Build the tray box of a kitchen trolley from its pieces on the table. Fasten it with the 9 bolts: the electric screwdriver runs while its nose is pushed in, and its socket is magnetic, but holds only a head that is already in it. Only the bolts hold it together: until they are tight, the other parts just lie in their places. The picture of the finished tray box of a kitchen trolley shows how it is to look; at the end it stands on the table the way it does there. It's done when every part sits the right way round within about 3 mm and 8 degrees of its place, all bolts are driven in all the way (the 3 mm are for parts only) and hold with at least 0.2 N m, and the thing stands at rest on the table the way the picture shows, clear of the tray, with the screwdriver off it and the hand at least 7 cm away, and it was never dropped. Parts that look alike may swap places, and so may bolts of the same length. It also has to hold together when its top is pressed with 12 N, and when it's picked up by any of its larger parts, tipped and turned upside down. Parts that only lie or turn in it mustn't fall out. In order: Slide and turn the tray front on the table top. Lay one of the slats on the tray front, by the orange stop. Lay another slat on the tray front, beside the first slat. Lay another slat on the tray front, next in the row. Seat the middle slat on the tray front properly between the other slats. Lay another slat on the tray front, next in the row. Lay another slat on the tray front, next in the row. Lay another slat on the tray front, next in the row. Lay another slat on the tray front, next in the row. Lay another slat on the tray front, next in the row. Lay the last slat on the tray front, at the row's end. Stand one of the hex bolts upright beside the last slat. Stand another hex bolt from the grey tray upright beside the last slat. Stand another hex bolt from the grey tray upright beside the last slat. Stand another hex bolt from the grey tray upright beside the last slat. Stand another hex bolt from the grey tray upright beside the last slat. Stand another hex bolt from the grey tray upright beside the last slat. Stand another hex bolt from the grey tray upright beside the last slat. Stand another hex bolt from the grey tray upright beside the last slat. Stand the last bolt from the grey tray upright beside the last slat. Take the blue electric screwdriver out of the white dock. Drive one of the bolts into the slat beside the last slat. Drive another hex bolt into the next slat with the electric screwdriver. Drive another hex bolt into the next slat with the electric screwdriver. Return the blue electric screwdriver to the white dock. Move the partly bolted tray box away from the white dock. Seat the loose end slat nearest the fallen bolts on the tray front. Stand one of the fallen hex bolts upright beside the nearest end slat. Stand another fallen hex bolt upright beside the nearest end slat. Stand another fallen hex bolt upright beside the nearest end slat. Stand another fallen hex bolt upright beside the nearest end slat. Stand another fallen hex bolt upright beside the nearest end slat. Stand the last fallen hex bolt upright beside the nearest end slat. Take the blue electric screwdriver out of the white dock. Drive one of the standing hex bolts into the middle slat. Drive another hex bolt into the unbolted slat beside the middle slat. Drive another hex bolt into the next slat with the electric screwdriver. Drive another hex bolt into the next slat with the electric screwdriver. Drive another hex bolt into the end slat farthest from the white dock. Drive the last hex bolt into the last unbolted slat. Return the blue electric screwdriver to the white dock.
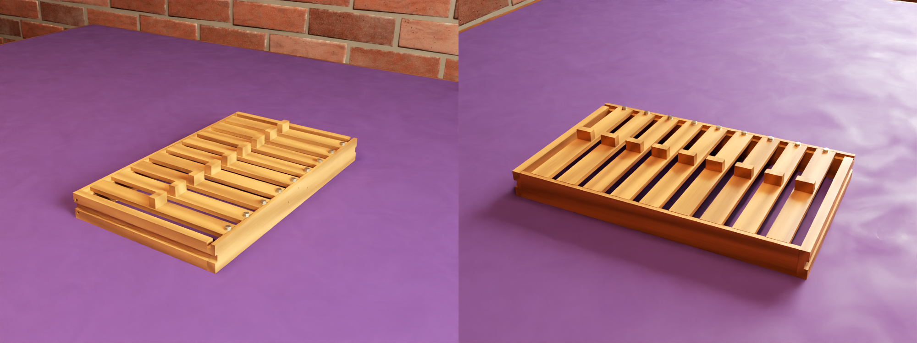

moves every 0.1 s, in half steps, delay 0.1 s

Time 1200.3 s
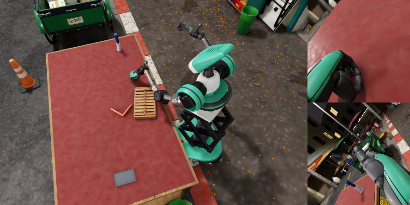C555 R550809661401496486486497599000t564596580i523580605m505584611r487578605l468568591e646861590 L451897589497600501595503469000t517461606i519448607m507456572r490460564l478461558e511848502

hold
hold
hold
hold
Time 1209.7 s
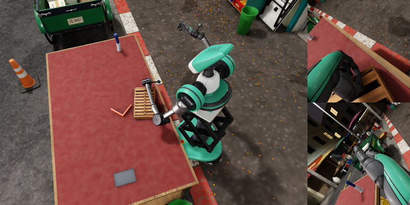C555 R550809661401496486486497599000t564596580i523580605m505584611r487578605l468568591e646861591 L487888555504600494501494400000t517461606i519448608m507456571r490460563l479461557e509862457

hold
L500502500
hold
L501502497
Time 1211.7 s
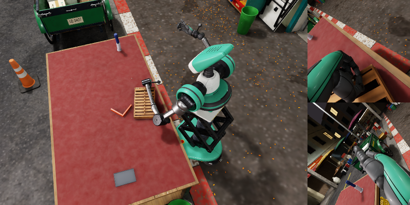C555 R550809661401496486486497599000t564596580i523580605m505584611r487578605l468568591e646861591 L487889555504600494501494400000t518463606i519447607m507456571r490460563l479461557e510862457

Lt500499500i499498501
Lt500499500
Li499499501
hold
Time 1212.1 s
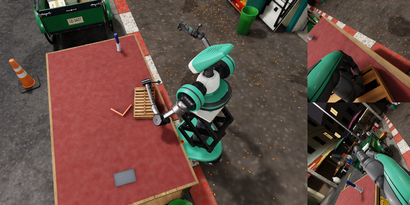C555 R550809661401496486486497599000t564596580i523580605m505584611r487578605l468568591e646861591 L487889555504600494501494400000t518463606i519446608m507456571r490460563l479461557e510862457

hold
Li500498500
hold
hold
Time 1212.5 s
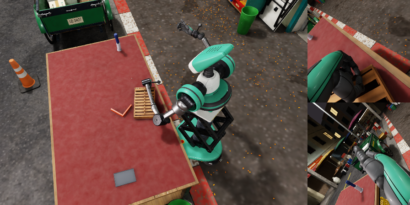C555 R550809661401496486486497599000t564596580i523580605m505584611r487578605l468568591e646861591 L487889555504600494501494400000t518463606i519445608m507456571r490460563l479461557e510862457

L502496499
L502494499i499500501
L498488501i500499500m500500501r500500501l500500501
L496478500t500502500i500497500m500500502r500500502
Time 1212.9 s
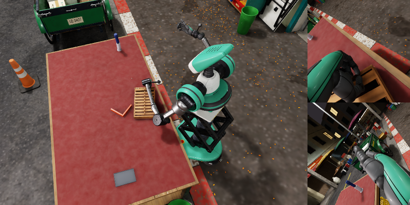C555 R550809661401496486486497599000t564596580i523580605m505584611r487578605l468568591e646861591 L487888554504600494501494400000t518463606i518444608m507456571r490460563l479461557e510862457

L487456501t500503500l500500502
L478436501m500500502
L479438500r500500501
L484454500
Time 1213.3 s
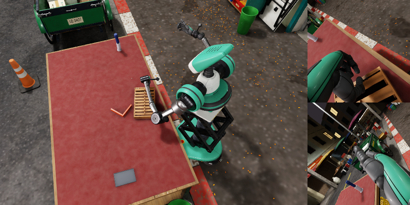C555 R550809661401496486486497599000t564596580i523580605m505584611r487578605l468568591e646861591 L484878555504600494501494400002t518465606i519441608m507457574r490460565l479461559e506859459

L490476499
L497490499
hold
hold
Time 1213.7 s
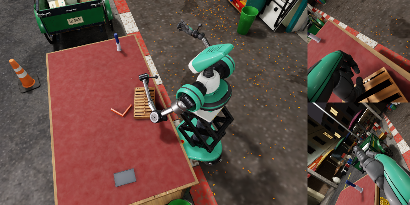C555 R550809661401496486486497599000t564596580i523580605m505584611r487578605l468568591e646861591 L482873555504600494501494400002t518466606i519441608m507457574r490460566l479461559e504857461

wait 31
B501498500
B505492500
B511482500
B517471500
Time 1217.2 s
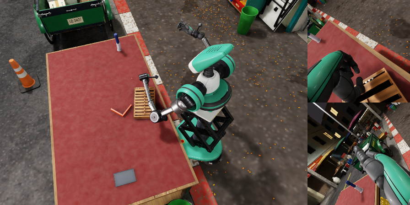C555 R550809662401496486486496599000t564596580i523580605m505584611r487578605l468568591e647861592 L482873556504600495501495400002t518466606i519441608m507457574r490460566l479461559e504857463

B522462500
B527455500
B530450500
B532447500
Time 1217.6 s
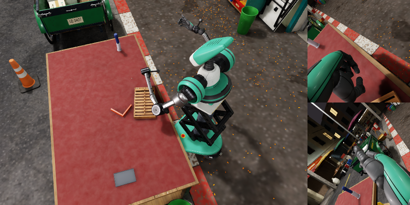C555 R555809684401496486486497599000t564596580i523580605m505584611r487578605l468568591e651861616 L487873577504600494501494400002t518466606i519441608m507457574r490460566l479461559e509857487

B533445500
B533444500
B532446500
B530450499
